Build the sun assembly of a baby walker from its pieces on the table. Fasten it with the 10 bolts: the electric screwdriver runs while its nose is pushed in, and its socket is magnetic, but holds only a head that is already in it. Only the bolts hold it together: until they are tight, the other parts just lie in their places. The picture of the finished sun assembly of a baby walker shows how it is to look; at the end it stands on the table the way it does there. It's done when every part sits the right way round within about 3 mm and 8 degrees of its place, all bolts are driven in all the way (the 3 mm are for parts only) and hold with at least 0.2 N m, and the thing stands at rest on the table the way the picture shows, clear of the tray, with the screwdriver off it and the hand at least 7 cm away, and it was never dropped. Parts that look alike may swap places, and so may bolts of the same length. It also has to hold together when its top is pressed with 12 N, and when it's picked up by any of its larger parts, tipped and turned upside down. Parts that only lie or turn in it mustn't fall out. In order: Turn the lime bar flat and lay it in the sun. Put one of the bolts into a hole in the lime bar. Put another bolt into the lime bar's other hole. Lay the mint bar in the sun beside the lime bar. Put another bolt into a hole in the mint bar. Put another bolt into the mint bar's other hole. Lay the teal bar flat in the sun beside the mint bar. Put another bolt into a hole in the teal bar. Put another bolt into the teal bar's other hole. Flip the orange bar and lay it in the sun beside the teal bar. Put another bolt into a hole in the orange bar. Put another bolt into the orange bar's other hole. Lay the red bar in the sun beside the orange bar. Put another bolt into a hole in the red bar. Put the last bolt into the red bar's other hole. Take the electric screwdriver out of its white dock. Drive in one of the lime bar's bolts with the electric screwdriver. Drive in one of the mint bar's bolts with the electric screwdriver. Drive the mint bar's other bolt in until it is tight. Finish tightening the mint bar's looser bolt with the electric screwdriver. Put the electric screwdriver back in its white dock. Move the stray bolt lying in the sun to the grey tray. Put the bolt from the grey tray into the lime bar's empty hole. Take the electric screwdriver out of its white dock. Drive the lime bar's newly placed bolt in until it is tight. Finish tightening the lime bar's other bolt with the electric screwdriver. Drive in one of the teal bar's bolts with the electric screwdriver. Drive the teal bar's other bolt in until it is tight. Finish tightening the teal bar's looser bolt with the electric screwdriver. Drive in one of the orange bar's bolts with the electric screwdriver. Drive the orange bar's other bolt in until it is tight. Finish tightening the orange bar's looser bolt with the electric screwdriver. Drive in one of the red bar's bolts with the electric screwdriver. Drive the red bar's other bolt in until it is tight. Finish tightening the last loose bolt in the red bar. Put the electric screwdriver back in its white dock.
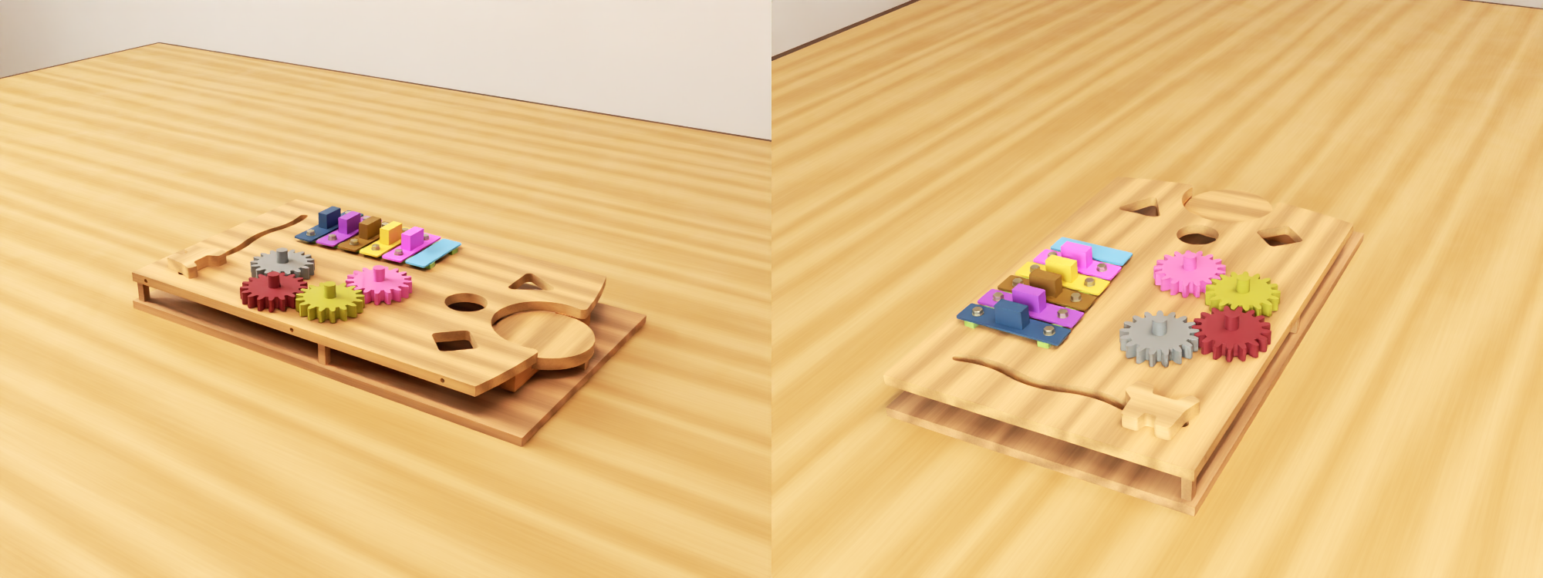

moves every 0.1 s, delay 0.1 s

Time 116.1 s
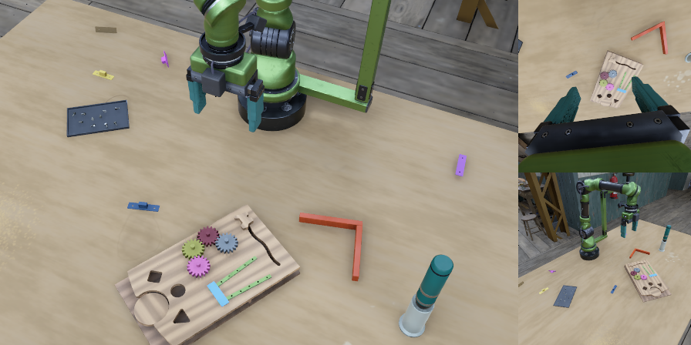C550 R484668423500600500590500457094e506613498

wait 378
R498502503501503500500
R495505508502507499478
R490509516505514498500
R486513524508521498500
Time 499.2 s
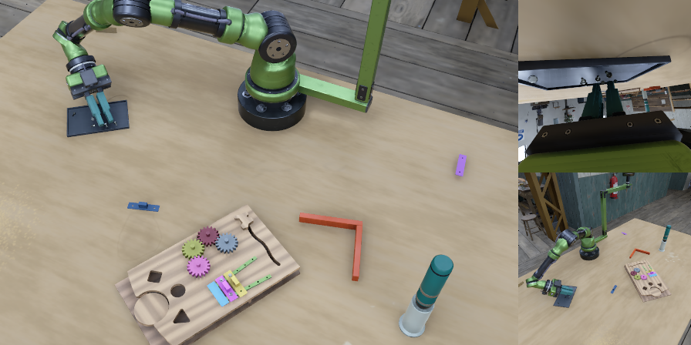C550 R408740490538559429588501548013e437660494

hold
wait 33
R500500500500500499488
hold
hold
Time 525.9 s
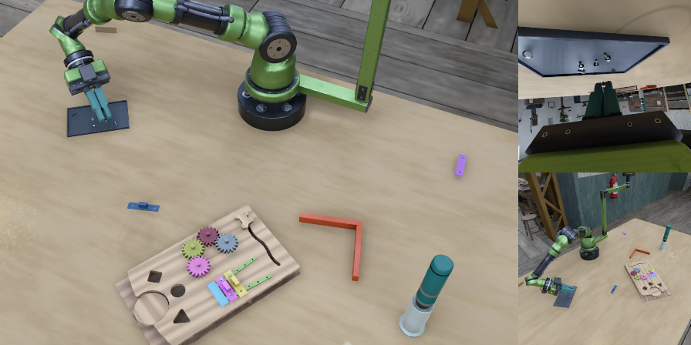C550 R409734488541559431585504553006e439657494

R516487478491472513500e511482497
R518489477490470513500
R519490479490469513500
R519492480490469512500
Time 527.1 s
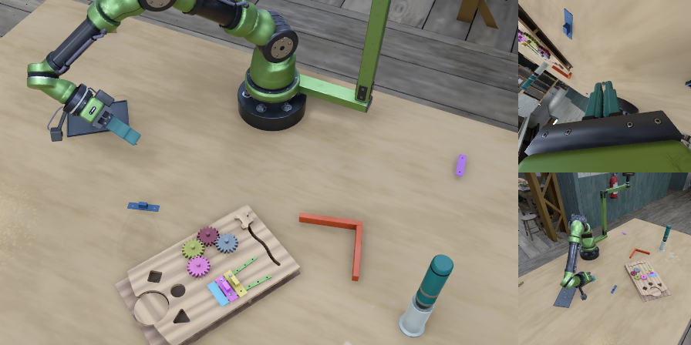C550 R432725463573566483464559572006e452642483

R516502482486469502500
R515502482486468501500e503501492
R515502482486468501500
R515503481486469500500
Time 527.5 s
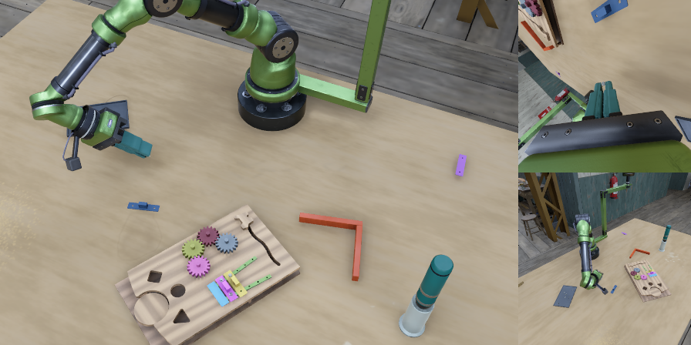C550 R440726454573568508433569526006e454642479

R515503481486469499500
R515503481486469498500
R515502481486469497500
R514501481487469497500
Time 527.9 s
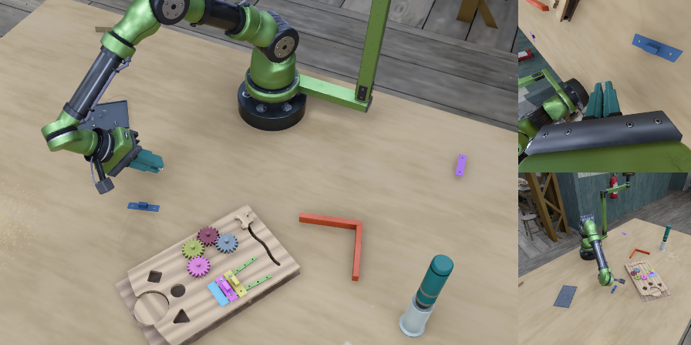C550 R446727445565571527433571477006e456643473

R514500481487468496500
R514500481487468495500
R513500482487469495500
R513499481488469495500e507501491
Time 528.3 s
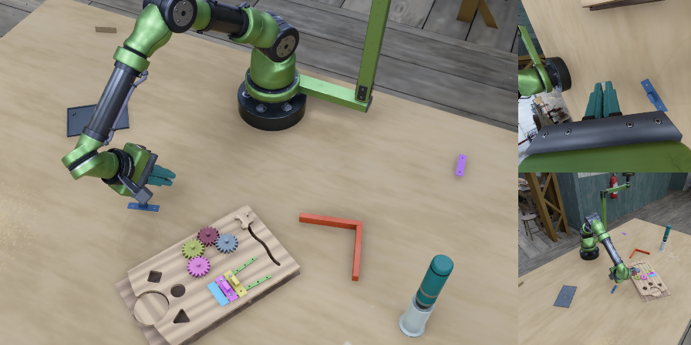C550 R452728438554574540455566440006e460644467

R513498480488468495500
R513499479489468494500
R514499478489468493500
R514500479490468493500
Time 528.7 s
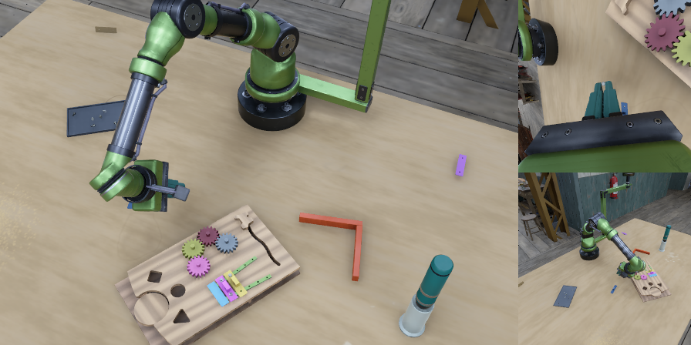C550 R458727428536579550503553415006e464644462

R513500480490468493500
R513500479491467493500
R514500478491467493500
R514500478492467492500e508503491
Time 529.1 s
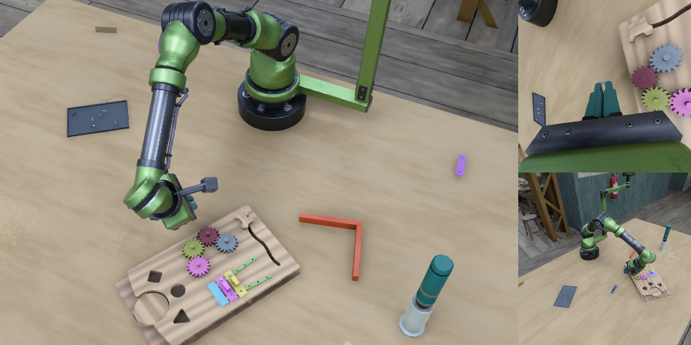C550 R464727418518584552550537422006e469645457

R513501478493467492500
R513501478493468492500
R514500479493467492500
R515500478494467492500
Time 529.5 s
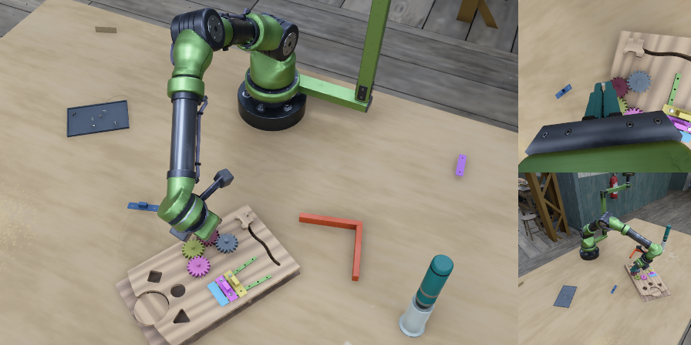C550 R470727408503588547586521454006e473646453

R515500477495467493500
R515501477495467493500e507504493
R515501477495466493500
R515500476495466493500
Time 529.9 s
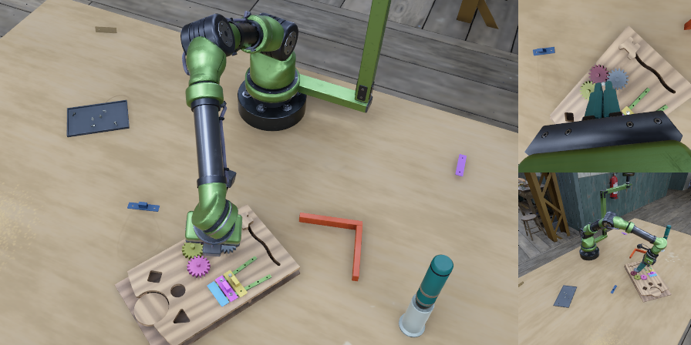C550 R475727399492592539599510496006e477647449

R516500475496466493500
R516500476497466494500
R516500476497466494500
R516500475497466495500
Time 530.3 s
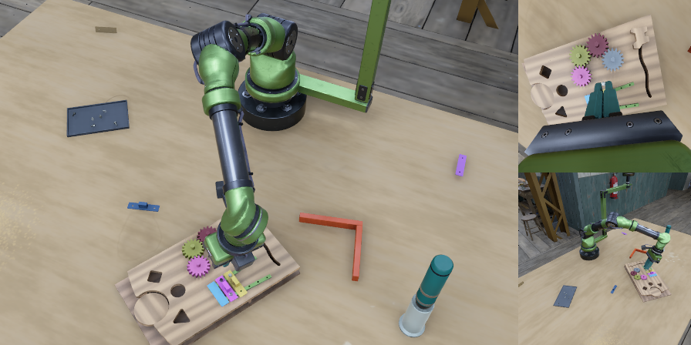C550 R483727387483595526585501553006e481649446

R516500476497467496500e506506494
R516500479497470497500
R513500482498475497500
R509504488499483498500
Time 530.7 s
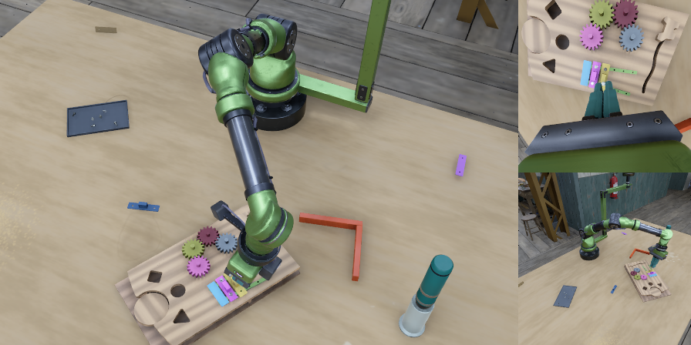C550 R490727377479597512551500586006e485651443

R505507494499491499500
R502507498499496500500
R500505500
R500503500
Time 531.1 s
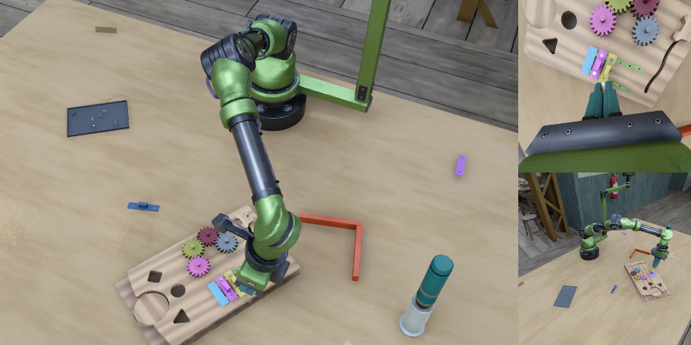C550 R492730374479597508539500592006e486653442

R500501500
hold
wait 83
R499502500
R497505500
